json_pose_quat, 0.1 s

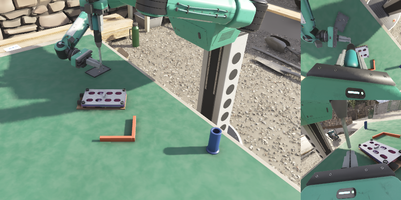R 496 -223 860, -49 85 -17, 87 50 0, 2. L 490 -211 1049, -1 0 -100, -51 86 1, 34. Base. Camera 975 887 1527, -46 -66 -59, -82 57 0
{"right": {"position": [0.496, -0.223, 0.860], "rotation": [0.560, -0.383, -0.661, -0.321], "gripper": 0.002}, "left": {"position": [0.490, -0.211, 1.049], "rotation": [0.005, 0.262, -0.965, -0.002], "gripper": 0.034}, "base": [0.000, 0.000, 0.000]}

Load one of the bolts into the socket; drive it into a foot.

{"right": {"position": [0.496, -0.222, 0.866], "gripper": 0.000}, "left": {"position": [0.490, -0.211, 1.050], "gripper": 0.024}}
